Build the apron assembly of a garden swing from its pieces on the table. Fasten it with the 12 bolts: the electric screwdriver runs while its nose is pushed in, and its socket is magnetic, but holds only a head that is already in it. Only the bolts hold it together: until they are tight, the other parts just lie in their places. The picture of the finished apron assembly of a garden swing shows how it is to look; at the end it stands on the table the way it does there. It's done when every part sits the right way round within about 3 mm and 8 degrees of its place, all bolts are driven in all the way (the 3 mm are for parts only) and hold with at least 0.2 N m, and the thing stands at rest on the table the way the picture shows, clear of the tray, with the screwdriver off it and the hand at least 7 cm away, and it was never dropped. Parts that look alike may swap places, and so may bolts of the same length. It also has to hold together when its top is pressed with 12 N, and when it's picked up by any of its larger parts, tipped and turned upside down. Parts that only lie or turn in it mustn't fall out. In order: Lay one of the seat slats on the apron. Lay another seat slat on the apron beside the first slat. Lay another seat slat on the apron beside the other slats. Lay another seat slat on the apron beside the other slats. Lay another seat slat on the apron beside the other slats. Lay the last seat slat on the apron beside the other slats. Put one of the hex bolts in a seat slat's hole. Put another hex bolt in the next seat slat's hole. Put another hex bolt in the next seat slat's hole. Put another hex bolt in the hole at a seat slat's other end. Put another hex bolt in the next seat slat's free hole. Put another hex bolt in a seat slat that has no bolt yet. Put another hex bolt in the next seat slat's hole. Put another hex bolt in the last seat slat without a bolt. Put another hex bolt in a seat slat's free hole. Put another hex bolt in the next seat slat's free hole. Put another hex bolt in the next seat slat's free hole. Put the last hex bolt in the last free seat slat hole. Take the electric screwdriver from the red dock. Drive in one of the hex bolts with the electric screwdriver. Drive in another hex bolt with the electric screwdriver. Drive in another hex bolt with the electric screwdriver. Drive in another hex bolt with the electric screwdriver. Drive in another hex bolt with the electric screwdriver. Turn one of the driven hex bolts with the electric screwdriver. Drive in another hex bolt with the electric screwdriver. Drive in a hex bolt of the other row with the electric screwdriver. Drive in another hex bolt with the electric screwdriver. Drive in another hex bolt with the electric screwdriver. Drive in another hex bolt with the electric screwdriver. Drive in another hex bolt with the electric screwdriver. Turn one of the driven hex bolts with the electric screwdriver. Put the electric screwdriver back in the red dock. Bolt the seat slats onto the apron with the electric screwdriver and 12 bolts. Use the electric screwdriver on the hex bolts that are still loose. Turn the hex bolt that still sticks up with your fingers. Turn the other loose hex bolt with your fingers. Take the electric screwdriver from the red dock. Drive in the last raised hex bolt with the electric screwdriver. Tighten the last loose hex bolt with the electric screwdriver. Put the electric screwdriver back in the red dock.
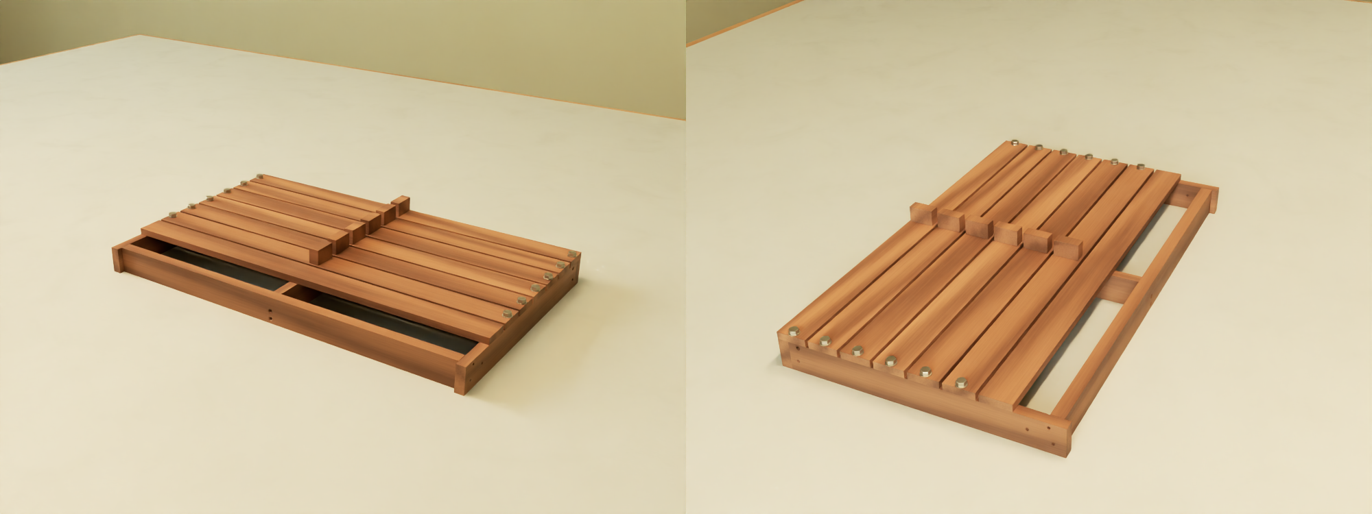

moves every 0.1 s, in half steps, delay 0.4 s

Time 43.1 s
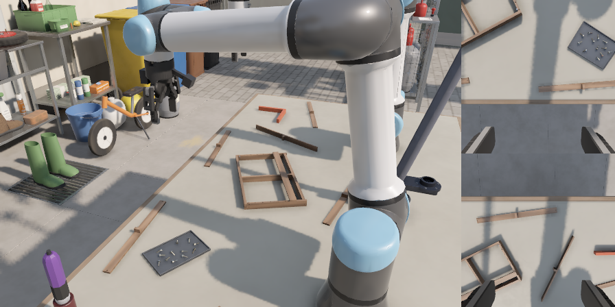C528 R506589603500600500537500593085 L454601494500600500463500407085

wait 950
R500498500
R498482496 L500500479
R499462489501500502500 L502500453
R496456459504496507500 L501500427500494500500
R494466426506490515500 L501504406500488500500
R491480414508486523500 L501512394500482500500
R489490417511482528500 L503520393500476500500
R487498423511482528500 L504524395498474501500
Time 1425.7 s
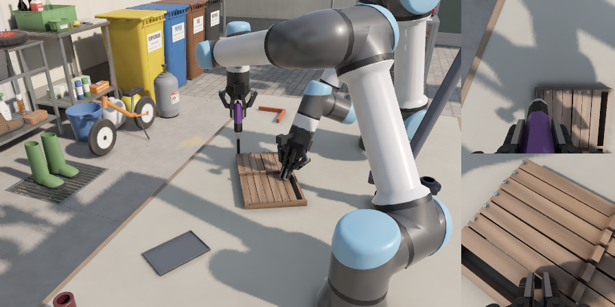C528 R541662519465590473438500578009 L504628563499600502600501508028

hold
hold
hold
hold
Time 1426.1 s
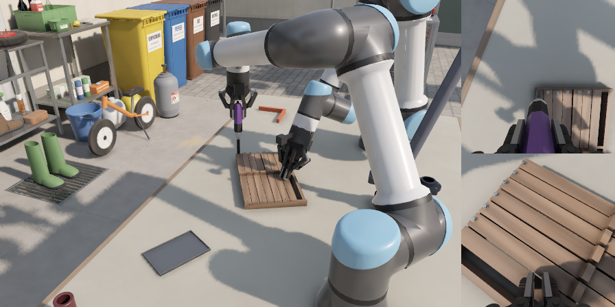C528 R541662519465590473438500578009 L504628563499600502600500508028

hold
L502516499
hold
hold
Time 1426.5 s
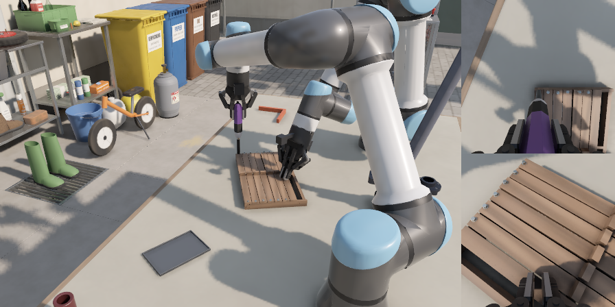C528 R541662519465590473438500578009 L504629563499600502600500508028

hold
hold
hold
L499516498
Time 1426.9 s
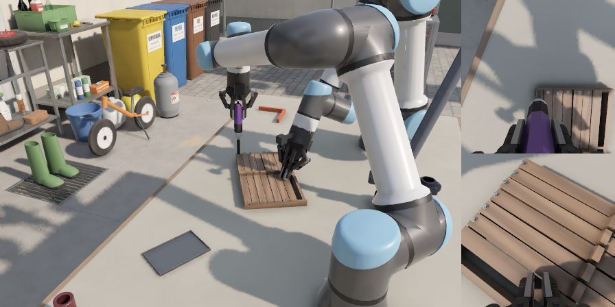C528 R541662519465590473438500578009 L504629563499600502600501508028

hold
hold
hold
hold
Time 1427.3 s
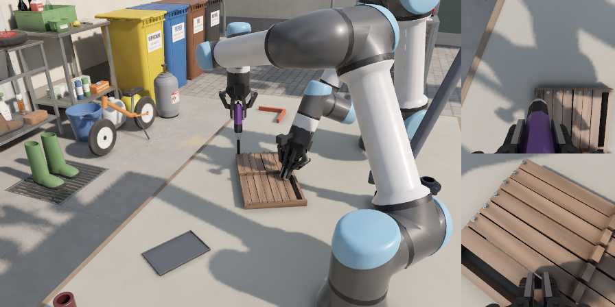C528 R541662519465590473438500578009 L504629563499600502600501508028

hold
L499516498
hold
hold
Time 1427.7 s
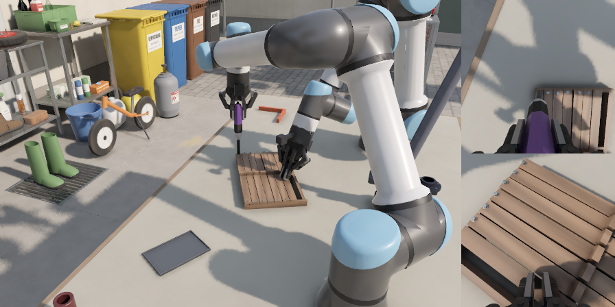C528 R541662519465590473438500578009 L504629563499600502600501508028

hold
hold
hold
hold
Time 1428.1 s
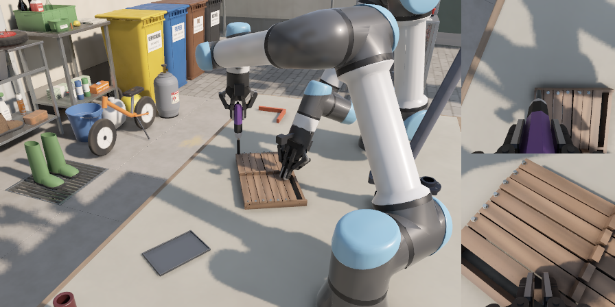C528 R541662519465590473438500578009 L504629563499600502600501508028

hold
hold
hold
hold
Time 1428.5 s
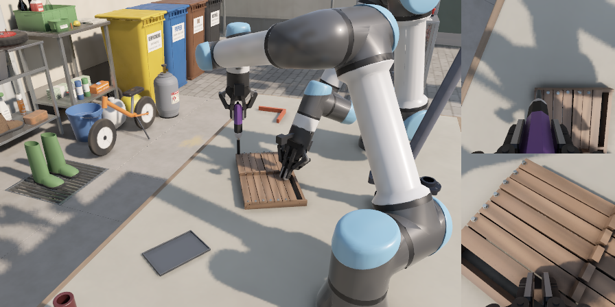C528 R541662519465590473438500578009 L504629563499600502600501508028

hold
hold
hold
hold
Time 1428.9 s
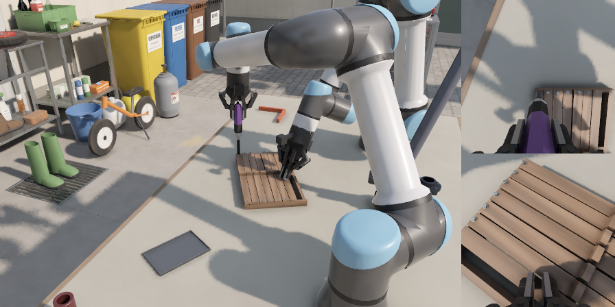C528 R541662519465590473438500578009 L504629563499600502600501508028

hold
hold
hold
hold
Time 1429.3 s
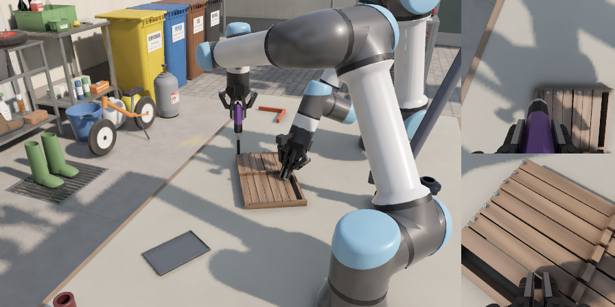C528 R541662519465590473438500578009 L504629563499600502600501508028

hold
hold
hold
hold
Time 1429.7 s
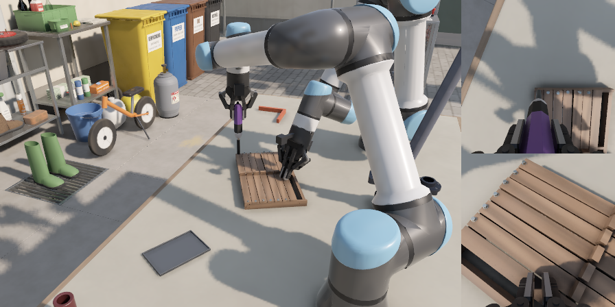C528 R541662519465590473438500578009 L504629563499600502600501508028

hold
hold
hold
hold
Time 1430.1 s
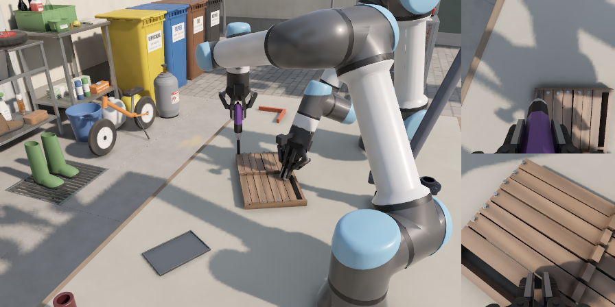C528 R541662519465590473438500578009 L504629563499600502600501508028

hold
hold
L500514500
L500504500
